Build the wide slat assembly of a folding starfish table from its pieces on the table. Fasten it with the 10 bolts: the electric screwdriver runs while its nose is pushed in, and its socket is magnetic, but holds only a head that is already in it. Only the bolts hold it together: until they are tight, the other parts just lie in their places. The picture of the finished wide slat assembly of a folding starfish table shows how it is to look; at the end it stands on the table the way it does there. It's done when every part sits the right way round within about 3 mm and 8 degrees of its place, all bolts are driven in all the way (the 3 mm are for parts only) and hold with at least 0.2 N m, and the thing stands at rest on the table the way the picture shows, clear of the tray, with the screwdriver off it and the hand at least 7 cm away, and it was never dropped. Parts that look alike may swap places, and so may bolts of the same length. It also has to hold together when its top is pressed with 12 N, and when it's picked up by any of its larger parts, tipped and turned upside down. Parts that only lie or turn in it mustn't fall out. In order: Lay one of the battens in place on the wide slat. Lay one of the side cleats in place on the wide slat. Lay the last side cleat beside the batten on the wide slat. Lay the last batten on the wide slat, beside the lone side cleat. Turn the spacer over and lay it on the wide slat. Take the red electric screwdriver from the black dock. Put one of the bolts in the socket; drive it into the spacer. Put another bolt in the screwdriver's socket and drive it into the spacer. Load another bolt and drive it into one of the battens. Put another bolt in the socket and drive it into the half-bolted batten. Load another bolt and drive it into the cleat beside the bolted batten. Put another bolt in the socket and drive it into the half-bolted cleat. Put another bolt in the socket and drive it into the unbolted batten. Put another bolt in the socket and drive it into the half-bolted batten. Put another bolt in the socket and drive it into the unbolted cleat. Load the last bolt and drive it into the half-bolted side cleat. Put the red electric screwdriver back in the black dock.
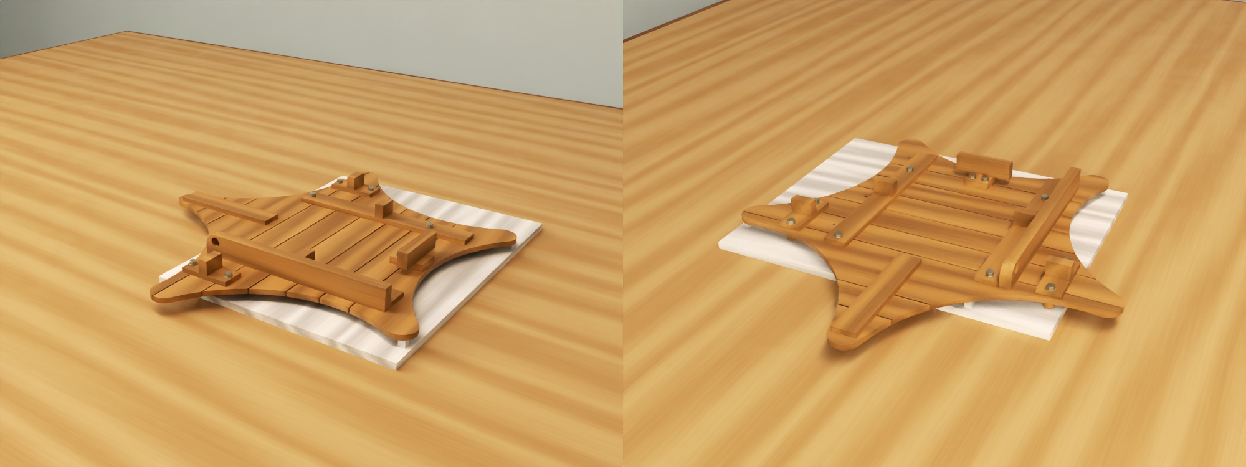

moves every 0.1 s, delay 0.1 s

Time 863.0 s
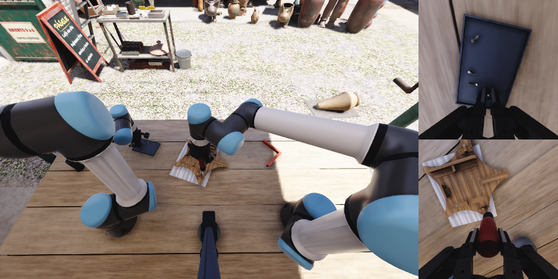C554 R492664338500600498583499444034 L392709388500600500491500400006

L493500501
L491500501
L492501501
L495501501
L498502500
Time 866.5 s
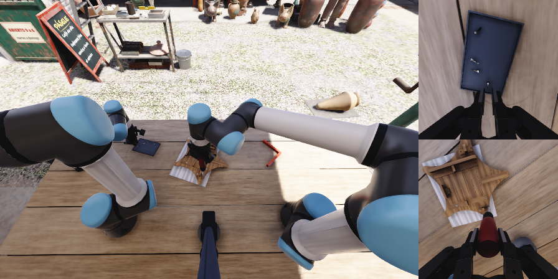C554 R492664338500600498583499444034 L388702388500600500491500400007

hold
hold
hold
hold
hold
hold
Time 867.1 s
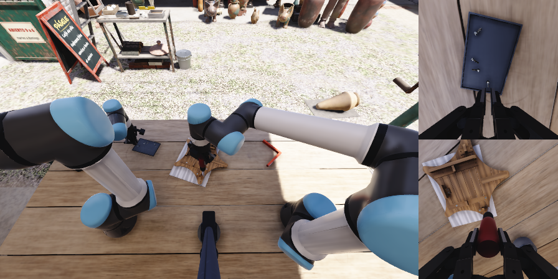C554 R492664338500600498583499444034 L388702388500600500491500400008

hold
hold
hold
hold
hold
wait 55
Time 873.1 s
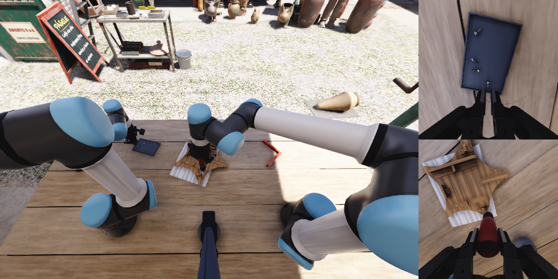C554 R492664338500600498583499444034 L388702388500600500491500400008

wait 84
L502499500
L504499500500500500505
L505499500
L505500500
L503500501500500500497
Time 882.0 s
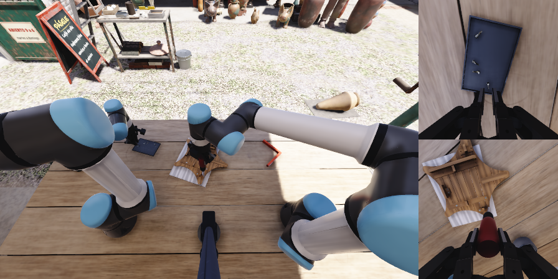C554 R492664338500600498583499444034 L389701388500600500491500400013

hold
hold
hold
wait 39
L500501500
L500503500
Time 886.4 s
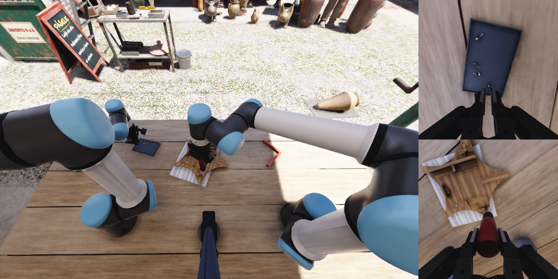C554 R492664338500600498583499444034 L390701388500600500491500400010

L501507499
L501512499
L500515500500501500500
L500514500
L500510500
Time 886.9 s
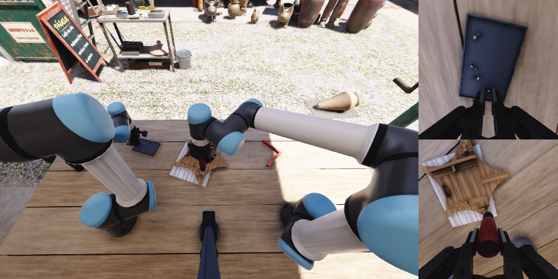C554 R492664338500600498583499444034 L390707388500600500491500400010

L500506500
L500503500
hold
L500500500500500500497
hold
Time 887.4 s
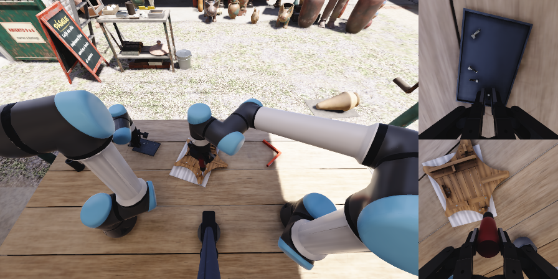C554 R492664338500600498583499444034 L390709388500600500491500400010

hold
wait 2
L502500500
L504500499
L505500499
L504500499500500500504
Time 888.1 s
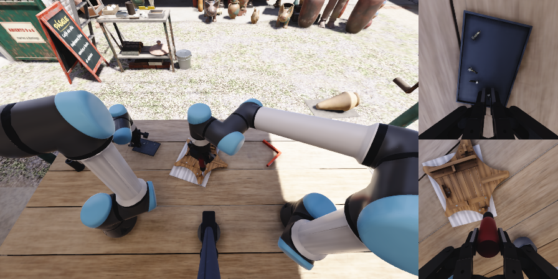C554 R492664338500600498583499444034 L391709388500600500491500400006

hold
L499500500
L496500501
L492501501
L491501501
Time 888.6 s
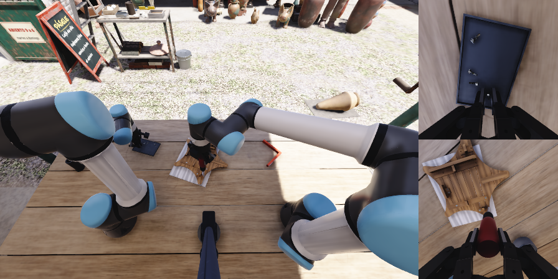C554 R492664338500600498583499444034 L391709388500600500491500400010

L492500501
L495501500
hold
hold
hold
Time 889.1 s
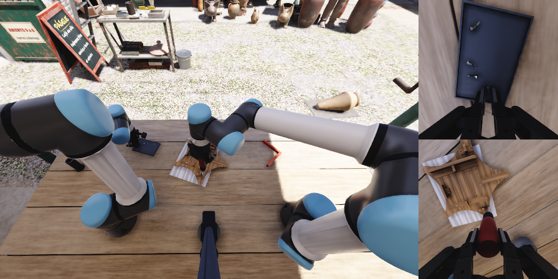C554 R492664338500600498583499444034 L388709388500600500491500400010

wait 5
L500501500
L500502500
hold
hold
L500502500500500500495
L500502500500500500495
hold
hold
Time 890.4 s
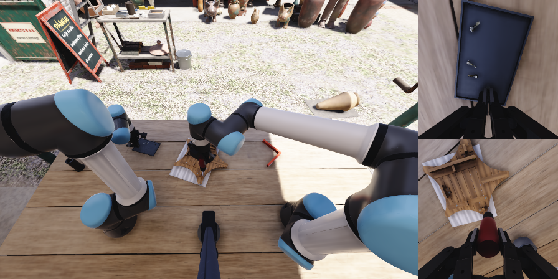C554 R492664338500600498583499444034 L388709388500600500491500400002

hold
hold
hold
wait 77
L500499500
L502496500
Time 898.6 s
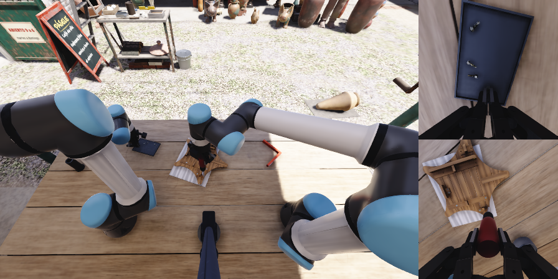C554 R492664338500600498583499444034 L388709388500600500491500400002

L507490499499501499500
L514484498498502497500
L524480496497504495500
L534479494495506493500
L542479493494507491500
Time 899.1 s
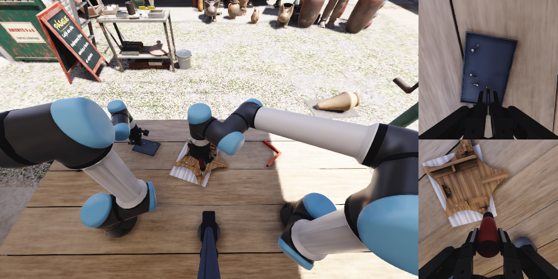C554 R492664338500600498583499444034 L397702387505600496486497401002

L549481491494507489500
L552485490494507488500
L552489490493508487500
L553492491494508487500
L555495490495508487500
